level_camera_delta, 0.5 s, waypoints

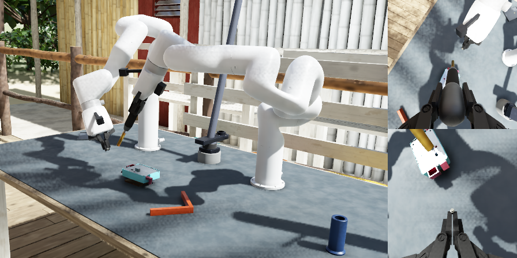R -330 413 1470, 39 88 -27, -88 27 -40, 2. L -186 230 1327, -42 87 26, 27 -16 95, 35. Camera 518, 1 22 97, 100 -4 0

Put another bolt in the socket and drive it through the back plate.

R524499436469442510498 L500499500500500500465
